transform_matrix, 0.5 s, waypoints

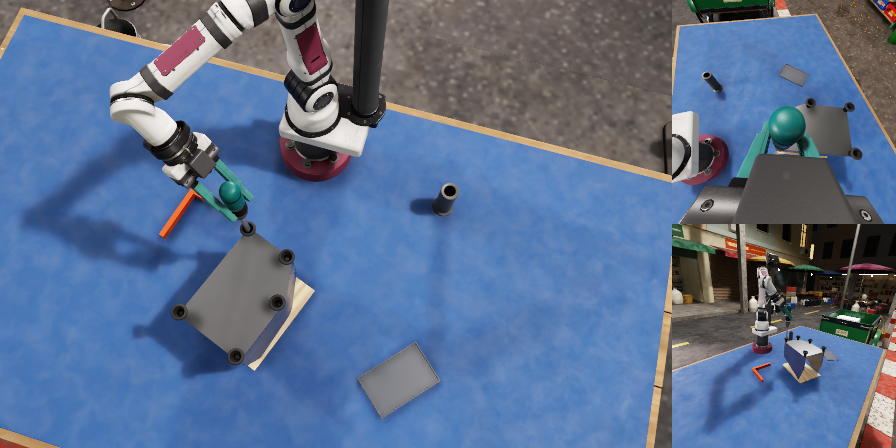R 287 -37 349, 21 60 -77, 95 -32 1, 34. Camera 560 228 1307, -29 -10 -95, -29 96 -1
matrix: 0.243 0.947 0.209 0.287 0.731 -0.320 0.602 -0.037 0.638 0.007 -0.770 0.349; gripper: 0.034

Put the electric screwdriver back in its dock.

matrix: 0.236 0.951 0.200 0.287 0.731 -0.309 0.609 -0.038 0.641 0.003 -0.768 0.369; gripper: 0.024
